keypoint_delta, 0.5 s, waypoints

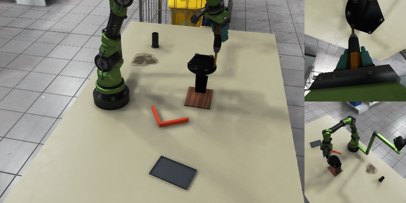R 273 556 1153, 32 93 18, -50 0 87, 35. Camera 898, 0 61 79, 100 1 0

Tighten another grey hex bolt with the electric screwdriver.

R500505499483501531517500472
